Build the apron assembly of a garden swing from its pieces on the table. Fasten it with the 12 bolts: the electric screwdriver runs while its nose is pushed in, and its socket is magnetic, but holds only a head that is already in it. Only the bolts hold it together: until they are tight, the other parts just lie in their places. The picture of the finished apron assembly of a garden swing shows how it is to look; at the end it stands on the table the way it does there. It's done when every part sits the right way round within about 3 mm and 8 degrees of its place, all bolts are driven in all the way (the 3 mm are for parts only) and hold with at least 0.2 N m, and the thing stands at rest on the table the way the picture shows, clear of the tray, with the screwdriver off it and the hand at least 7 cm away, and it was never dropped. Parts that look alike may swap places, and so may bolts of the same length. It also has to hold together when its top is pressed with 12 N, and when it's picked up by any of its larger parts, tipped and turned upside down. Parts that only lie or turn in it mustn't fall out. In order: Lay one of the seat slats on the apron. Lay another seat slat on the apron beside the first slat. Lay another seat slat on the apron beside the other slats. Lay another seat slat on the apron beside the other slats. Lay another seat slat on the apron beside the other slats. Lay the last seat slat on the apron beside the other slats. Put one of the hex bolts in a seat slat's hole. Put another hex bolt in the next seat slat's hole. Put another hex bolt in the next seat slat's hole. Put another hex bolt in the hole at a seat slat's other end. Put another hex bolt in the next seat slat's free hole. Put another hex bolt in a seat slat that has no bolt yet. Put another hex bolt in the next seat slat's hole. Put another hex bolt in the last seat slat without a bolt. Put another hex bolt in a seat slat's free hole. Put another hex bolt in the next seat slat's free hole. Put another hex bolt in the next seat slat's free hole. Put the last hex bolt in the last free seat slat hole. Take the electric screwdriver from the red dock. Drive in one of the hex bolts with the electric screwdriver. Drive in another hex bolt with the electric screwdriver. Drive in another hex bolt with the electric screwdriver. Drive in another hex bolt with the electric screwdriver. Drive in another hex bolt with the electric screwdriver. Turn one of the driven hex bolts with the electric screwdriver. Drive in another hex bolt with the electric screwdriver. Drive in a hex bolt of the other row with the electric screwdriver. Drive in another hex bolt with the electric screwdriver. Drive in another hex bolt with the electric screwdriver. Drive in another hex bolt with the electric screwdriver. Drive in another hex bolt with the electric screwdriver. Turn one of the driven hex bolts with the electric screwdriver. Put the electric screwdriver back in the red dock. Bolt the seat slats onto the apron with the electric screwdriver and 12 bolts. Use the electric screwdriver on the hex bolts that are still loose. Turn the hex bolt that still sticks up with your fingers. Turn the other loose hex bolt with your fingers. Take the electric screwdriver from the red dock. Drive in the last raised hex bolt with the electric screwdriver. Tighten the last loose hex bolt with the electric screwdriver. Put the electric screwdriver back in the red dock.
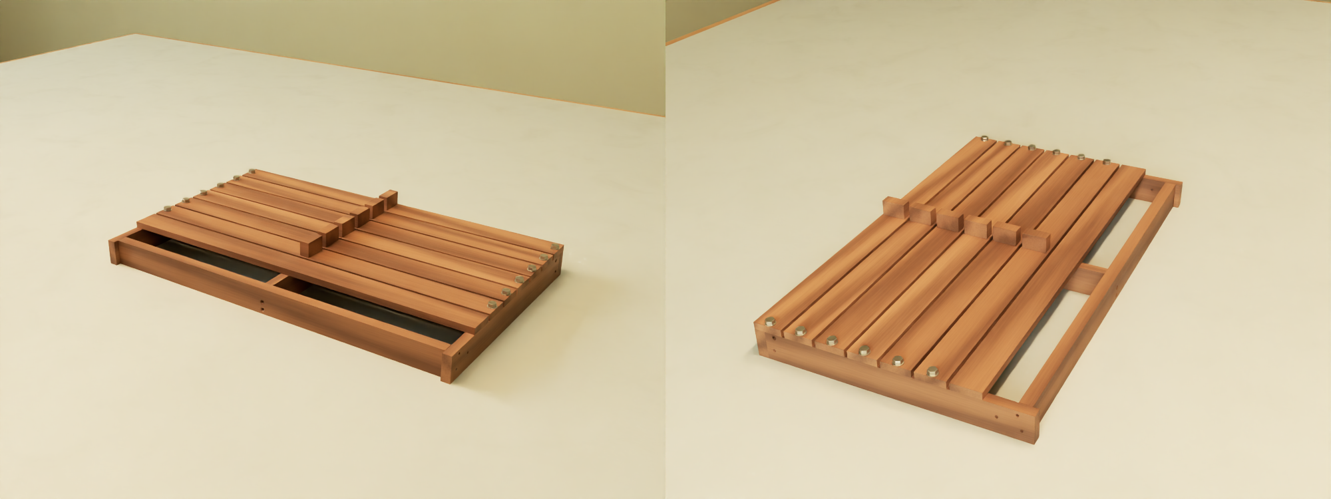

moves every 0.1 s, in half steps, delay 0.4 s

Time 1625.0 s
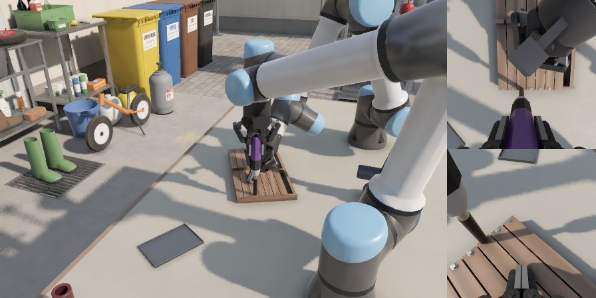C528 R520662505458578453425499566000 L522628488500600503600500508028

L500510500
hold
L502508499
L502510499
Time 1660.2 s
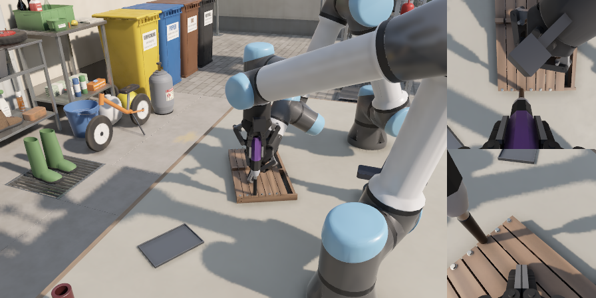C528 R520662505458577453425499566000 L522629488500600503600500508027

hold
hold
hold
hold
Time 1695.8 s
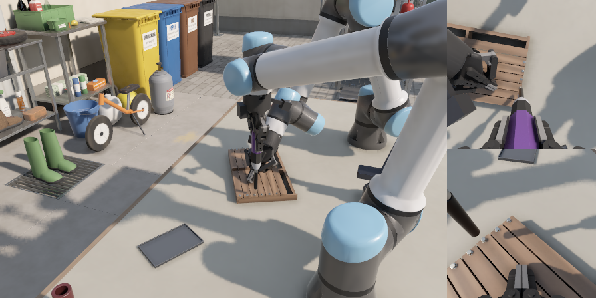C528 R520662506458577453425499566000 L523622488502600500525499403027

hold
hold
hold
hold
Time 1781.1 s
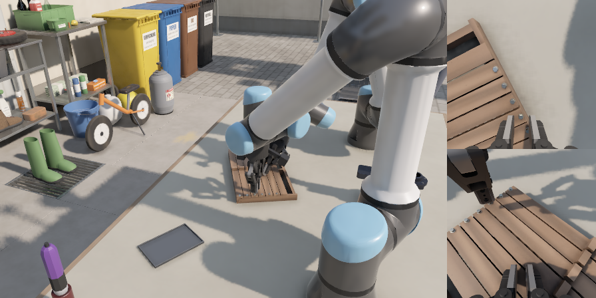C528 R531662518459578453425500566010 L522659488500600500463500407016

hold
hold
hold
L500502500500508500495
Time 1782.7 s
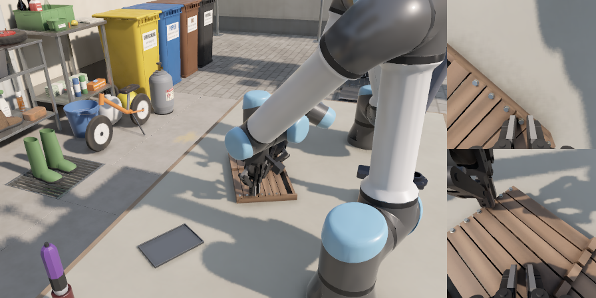C528 R531662518459578453425500566010 L522662488500600500430500429011

hold
hold
hold
hold
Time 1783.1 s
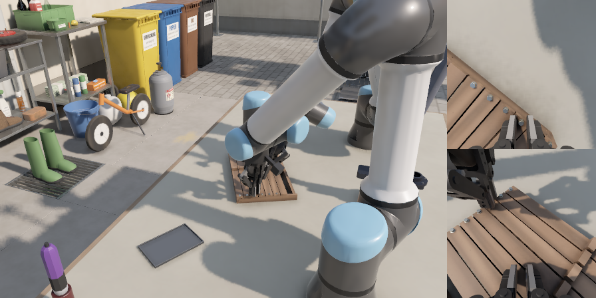C528 R531662518459578453425500566010 L522662488500600500430500429011

hold
hold
hold
hold
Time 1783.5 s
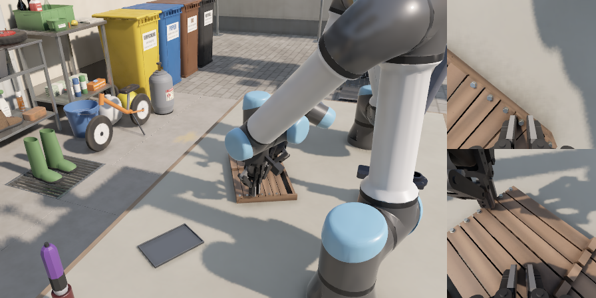C528 R531662518459578453425500566010 L522662488500600500430500429011

hold
hold
hold
hold
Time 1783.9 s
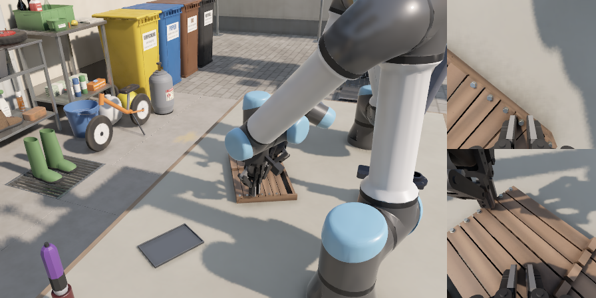C528 R531662518459578453425500566010 L522662488500600500430500429011

hold
hold
hold
hold
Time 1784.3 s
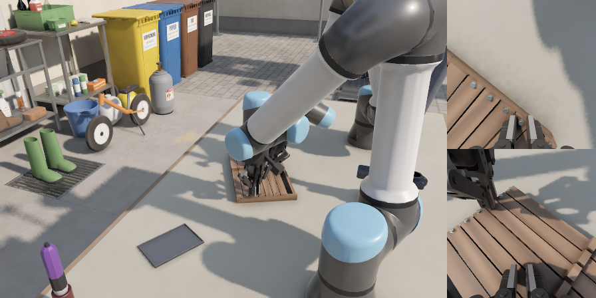C528 R531662518459578453425500566010 L522662488500600500430500429011

hold
hold
hold
hold
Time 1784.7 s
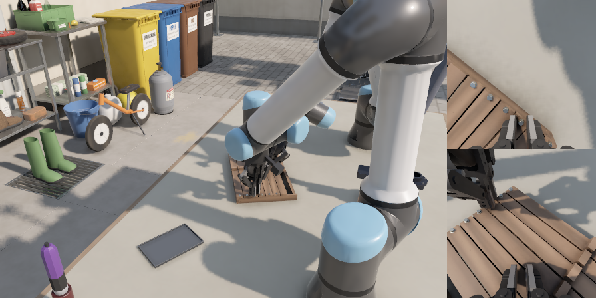C528 R531662518459578453425500566010 L522662488500600500430500429011

hold
hold
hold
hold
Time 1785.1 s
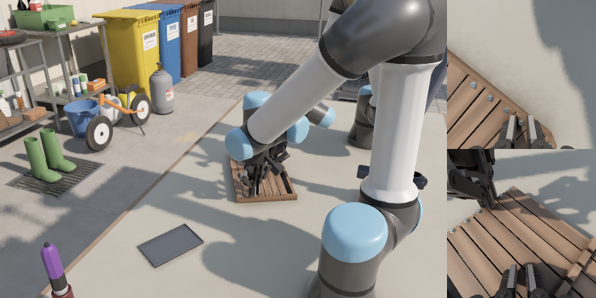C528 R531662518459578453425500566010 L522662488500600500430500429011

hold
hold
hold
hold
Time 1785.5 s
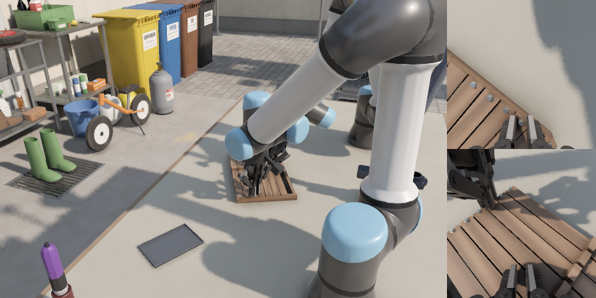C528 R531662518459578453425500566010 L522662488500600500430500429011

hold
hold
hold
hold
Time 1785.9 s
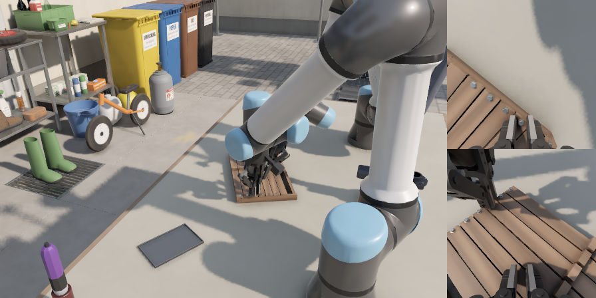C528 R531662518459578453425500566010 L522662488500600500430500429011

hold
hold
hold
hold
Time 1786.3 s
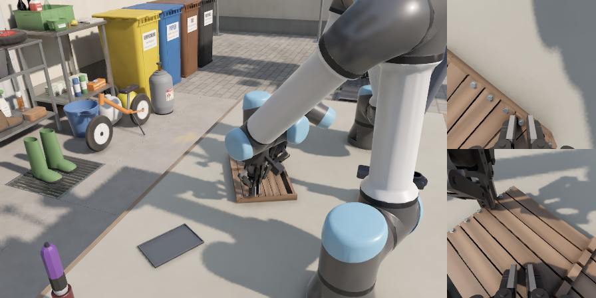C528 R531662518459578453425500566010 L522662488500600500430500429011

hold
hold
hold
hold
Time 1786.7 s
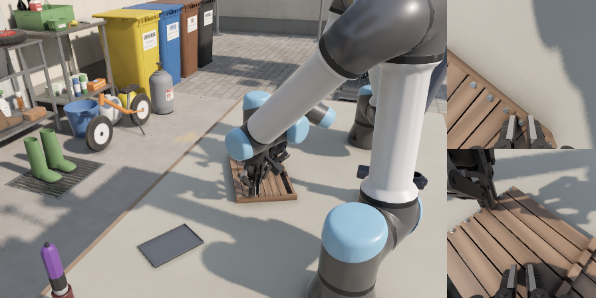C528 R531662518459578453425500566010 L522662488500600500430500429011

hold
hold
hold
hold
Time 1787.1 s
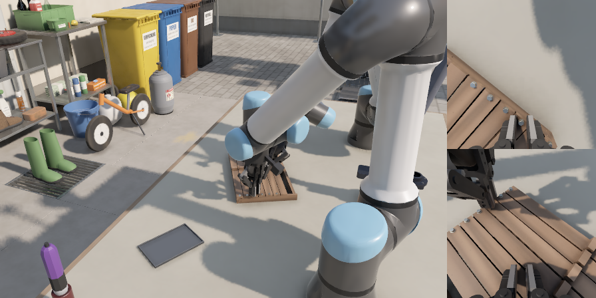C528 R531662518459578453425500566010 L522662488500600500430500429011

hold
hold
hold
hold
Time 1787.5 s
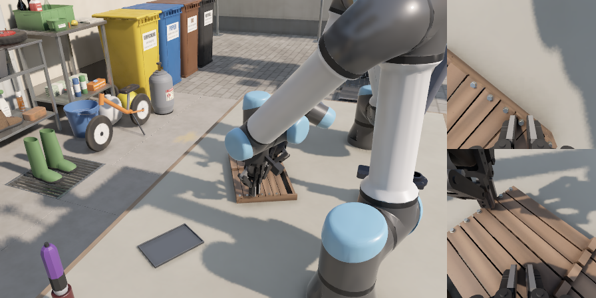C528 R531662518459578453425500566010 L522662488500600500430500429011

hold
hold
hold
hold
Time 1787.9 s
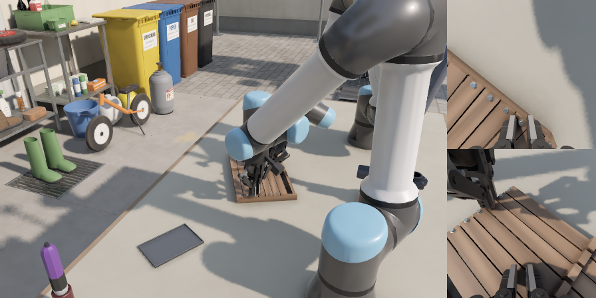C528 R531662518459578453425500566010 L522662488500600500430500429011

hold
hold
hold
hold
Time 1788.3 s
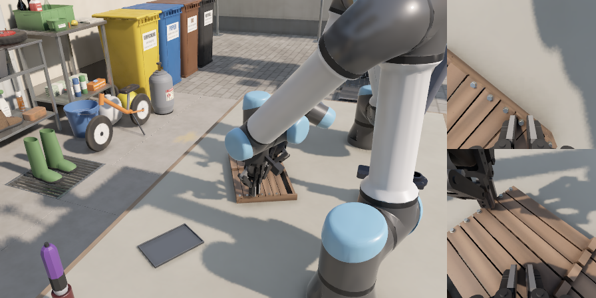C528 R531662518459578453425500566010 L522662488500600500430500429011

hold
hold
hold
hold
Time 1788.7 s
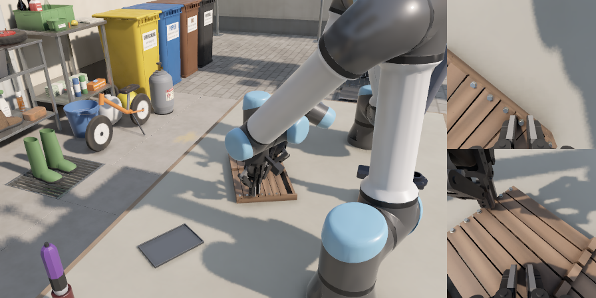C528 R531662518459578453425500566010 L522662488500600500430500429011

hold
hold
hold
hold
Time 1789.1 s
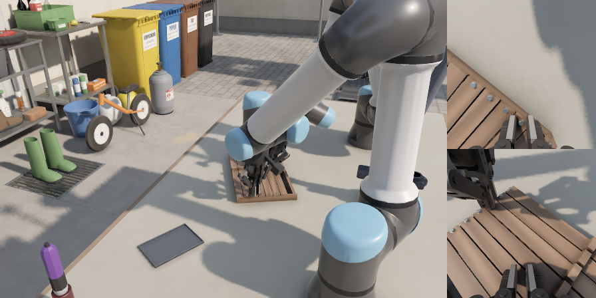C528 R531662518459578453425500566010 L522662488500600500430500429011

hold
hold
hold
hold
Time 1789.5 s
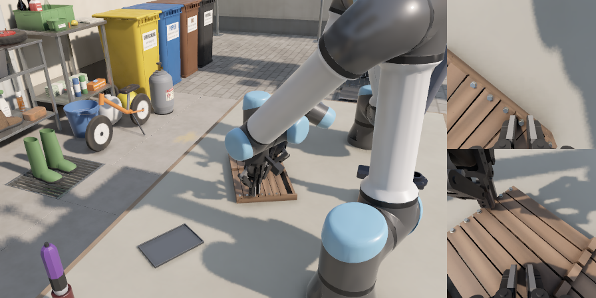C528 R531662518459578453425500566010 L522662488500600500430500429011

hold
hold
hold
hold
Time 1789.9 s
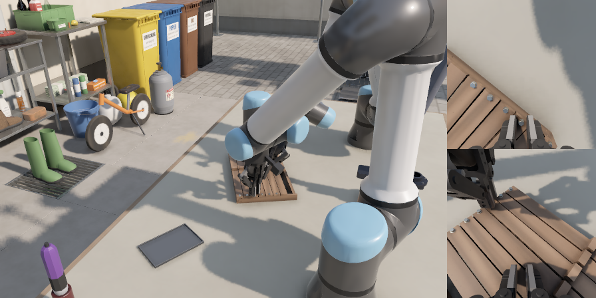C528 R531662518459578453425500566010 L522662488500600500430500429011

hold
hold
hold
L500500500500500500489
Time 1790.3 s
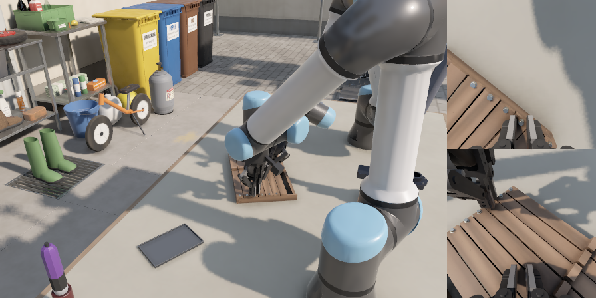C528 R531662518459578453425500566010 L522662488500600500430500429011

hold
L500502500
hold
hold
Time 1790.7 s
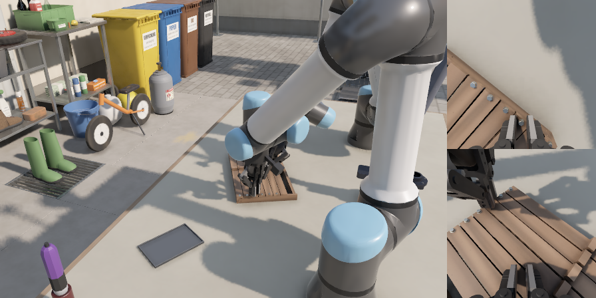C528 R531662518459578453425500566010 L522662488500600500430500429003

hold
hold
hold
hold
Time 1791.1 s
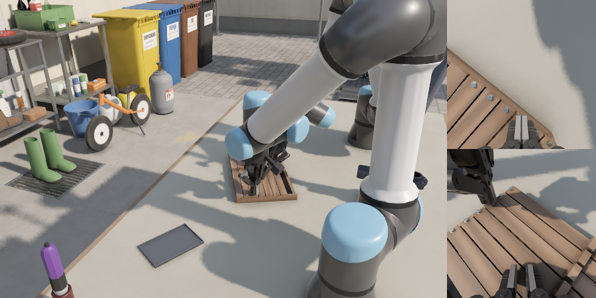C528 R531662518459578453425500566010 L522662488500600500430500429000

hold
hold
hold
hold
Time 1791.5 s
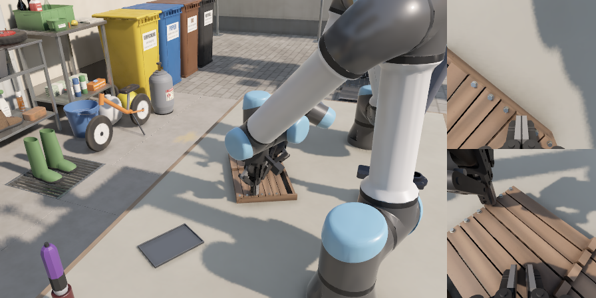C528 R531662518459578453425500566010 L522662488500600500430500429000

hold
hold
hold
hold
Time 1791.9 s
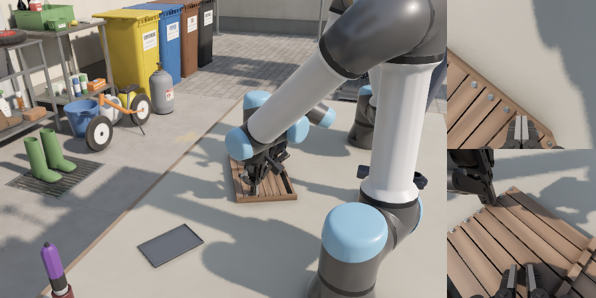C528 R531662518459578453425500566010 L522662488500600500430500429000

hold
hold
hold
hold
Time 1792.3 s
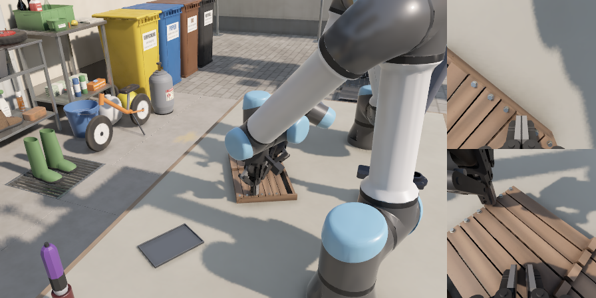C528 R531662518459578453425500566010 L522662488500600500430500429000

hold
hold
hold
hold
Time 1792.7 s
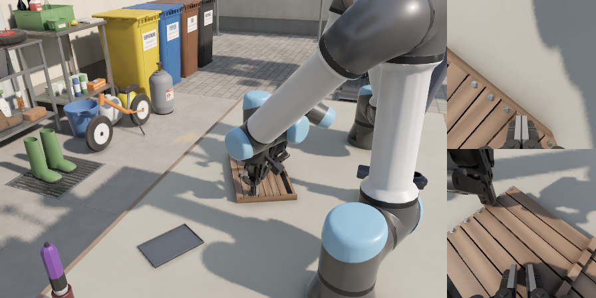C528 R531662518459578453425500566010 L522662488500600500430500429000

hold
hold
hold
hold
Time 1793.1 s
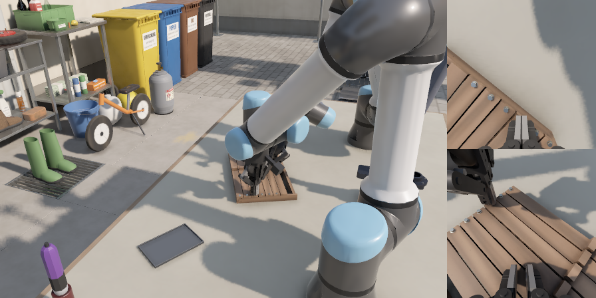C528 R531662518459578453425500566010 L522662488500600500430500429000

hold
hold
hold
hold
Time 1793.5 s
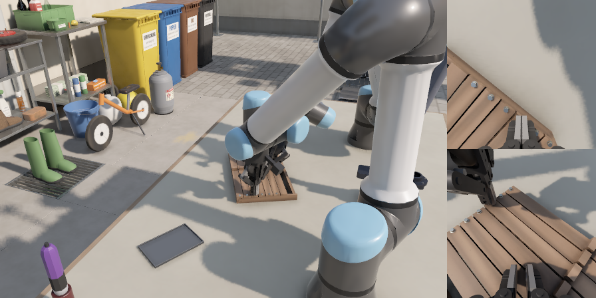C528 R531662518459578453425500566010 L522662488500600500430500429000

hold
hold
hold
hold
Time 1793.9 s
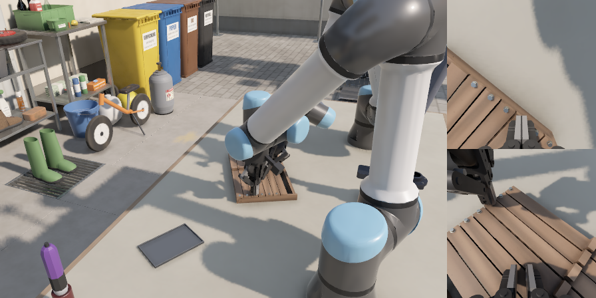C528 R531662518459578453425500566010 L522662488500600500430500429000

hold
hold
hold
hold
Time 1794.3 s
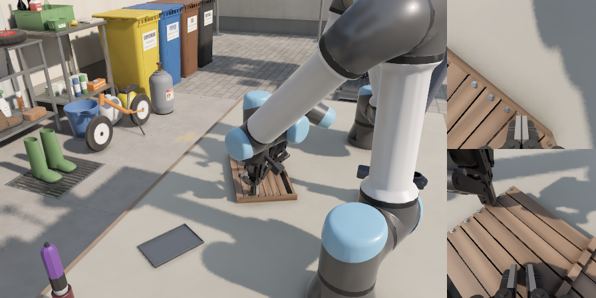C528 R531662518459578453425500566010 L522662488500600500430500429000

hold
hold
hold
hold
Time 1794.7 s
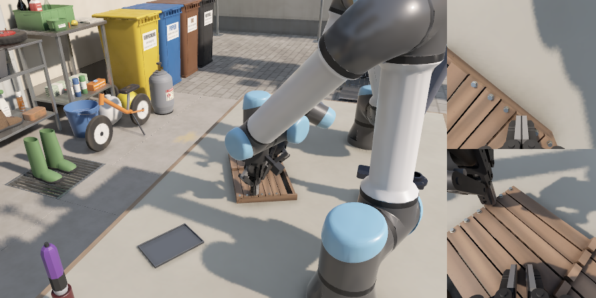C528 R531662518459578453425500566010 L522662488500600500430500429000

hold
hold
hold
hold
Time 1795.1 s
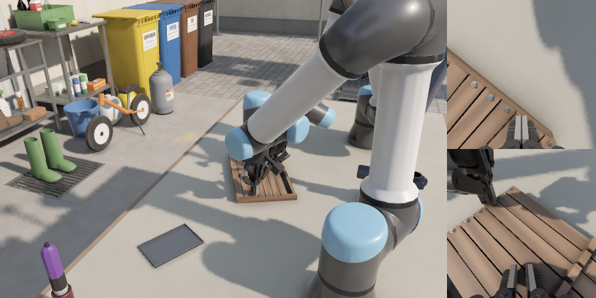C528 R531662518459578453425500566010 L522662488500600500430500429000

hold
hold
hold
hold
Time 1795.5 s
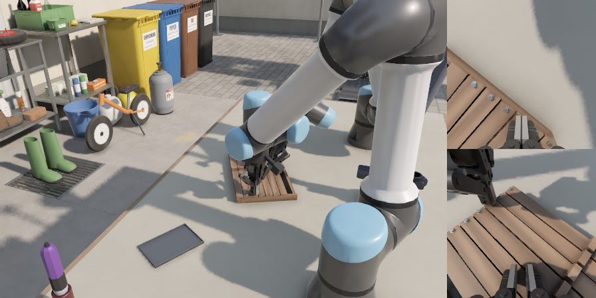C528 R531662518459578453425500566010 L522662488500600500430500429000

hold
hold
hold
hold
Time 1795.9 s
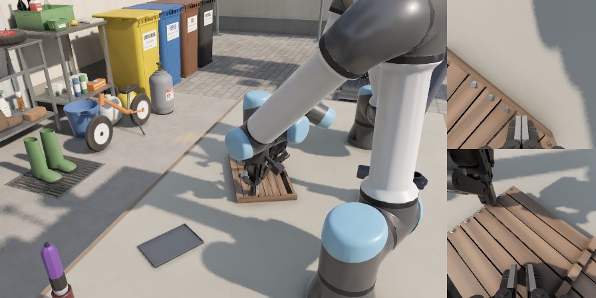C528 R531662518459578453425500566010 L522662488500600500430500429000

hold
hold
hold
hold
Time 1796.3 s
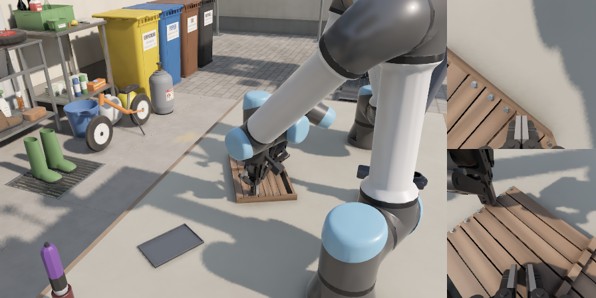C528 R531662518459578453425500566010 L522662488500600500430500429000

hold
hold
hold
hold
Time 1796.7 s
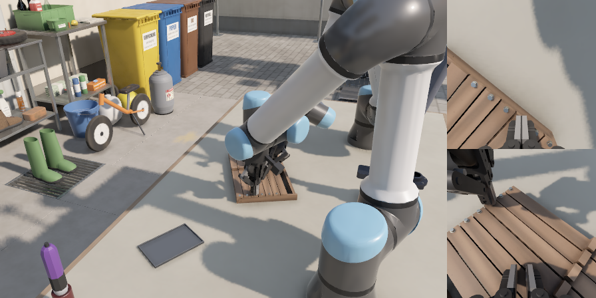C528 R531662518459578453425500566010 L522662488500600500430500429000

hold
hold
hold
hold
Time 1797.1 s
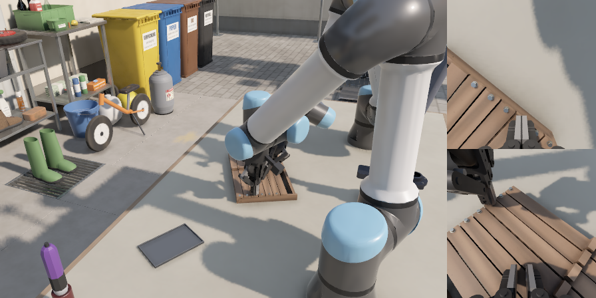C528 R531662518459578453425500566010 L522662488500600500430500429000

hold
hold
hold
hold
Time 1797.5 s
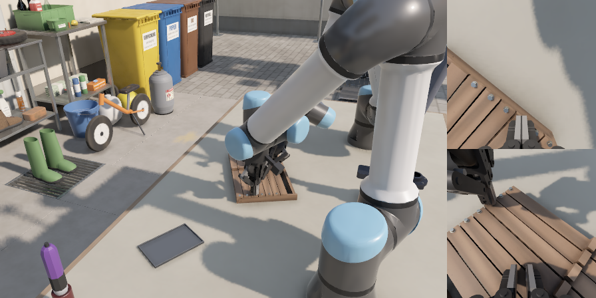C528 R531662518459578453425500566010 L522662488500600500430500429000

hold
hold
hold
hold
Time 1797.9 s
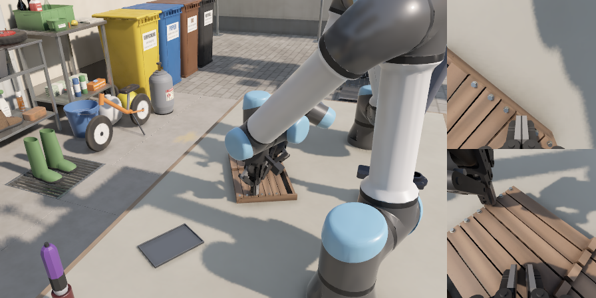C528 R531662518459578453425500566010 L522662488500600500430500429000

hold
hold
hold
hold
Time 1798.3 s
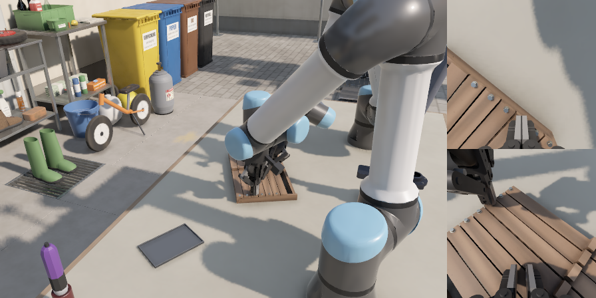C528 R531662518459578453425500566010 L522662488500600500430500429000

hold
hold
L500502500500500500514
L500502500500500500504
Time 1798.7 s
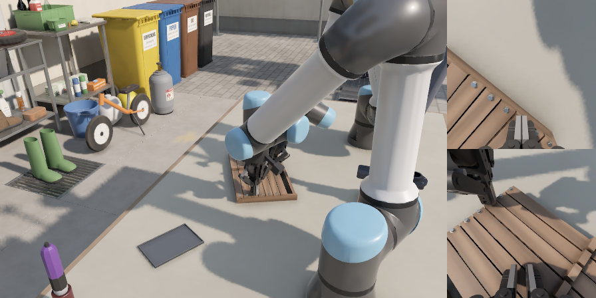C528 R531662518459578453425500566010 L522662488500600500430500429000

hold
hold
L500500500
hold
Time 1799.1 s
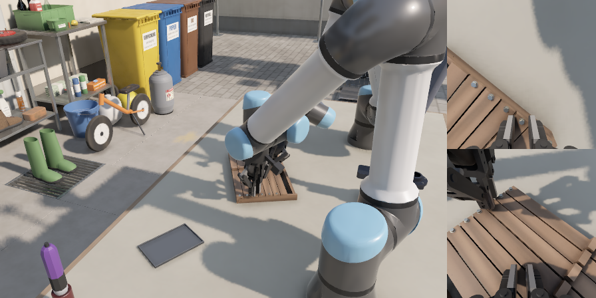C528 R531662518459578453425500566010 L522662488500600500430500429016

hold
hold
hold
hold
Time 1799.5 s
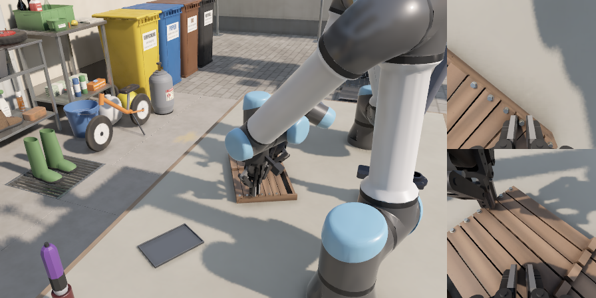C528 R531662518459578453425500566010 L522663488500600500430500429010

hold
L500502500
L500504500
hold
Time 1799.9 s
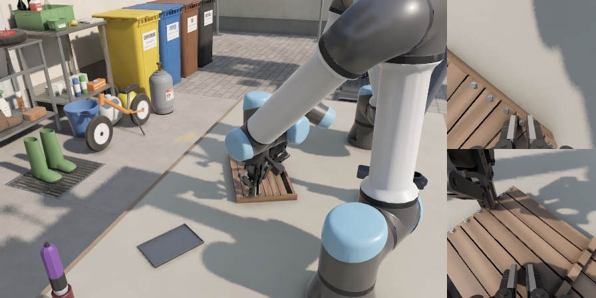C528 R531662518459578453425500566010 L522663488500600500430500429010

hold
hold
hold
hold
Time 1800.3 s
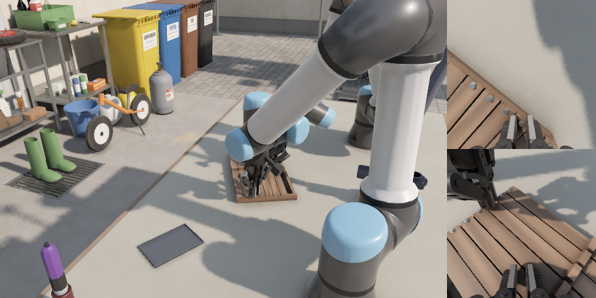C528 R531662518459578453425500566010 L522663488500600500430500429010

hold
hold
hold
hold
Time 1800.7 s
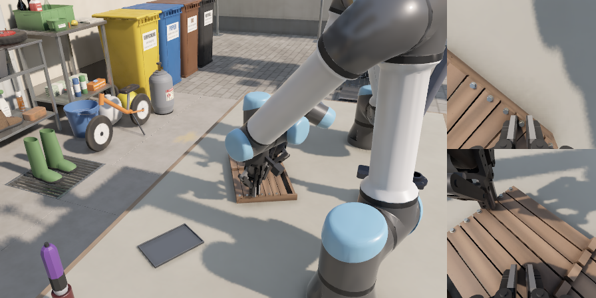C528 R531662518459578453425500566010 L522663488500600500430500429010

hold
hold
hold
hold
